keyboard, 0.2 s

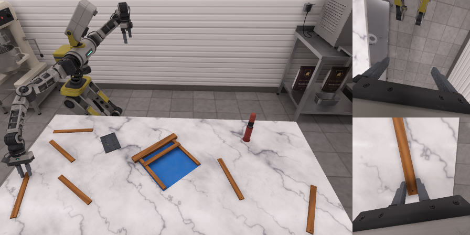R -825 971 666, 10 91 -39, -97 0 -24, 26. L -360 569 1548, 0 100 0, 9 0 100, 110. Base. Camera 987, -1 65 76, 100 1 0

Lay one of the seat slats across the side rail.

R> d3 f1 w30 x4
